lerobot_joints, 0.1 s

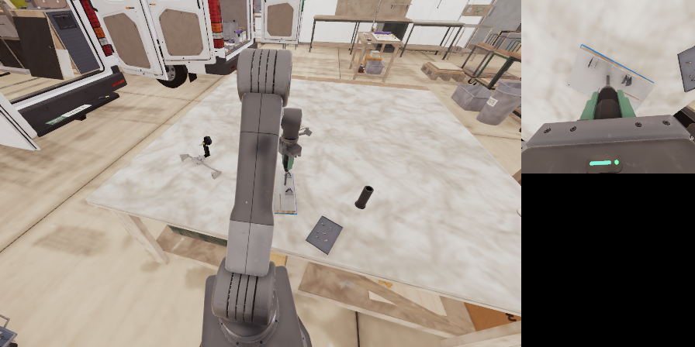R joints 16 45 76 0 60 -128, 573 -219 158, 0 0 -100, -93 -37 1, 32. Torso joints 449. Base. Camera -86 -12 736, 73 -10 -68, -13 -99 0
{"j1.pos": 16.3, "j2.pos": 45.1, "j3.pos": 75.5, "j4.pos": -0.2, "j5.pos": 59.5, "j6.pos": -128.1, "grip.pos": 29, "t1.pos": 448.5, "forward.pos": 0.0, "left.pos": 0.0, "turn_left.pos": 0.0}

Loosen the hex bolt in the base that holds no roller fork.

{"j1.pos": 16.4, "j2.pos": 45.3, "j3.pos": 75.3, "j4.pos": 0.0, "j5.pos": 59.9, "j6.pos": -128.1, "grip.pos": 0, "t1.pos": 448.4, "forward.pos": 0.1, "left.pos": 0.2, "turn_left.pos": 0.0}
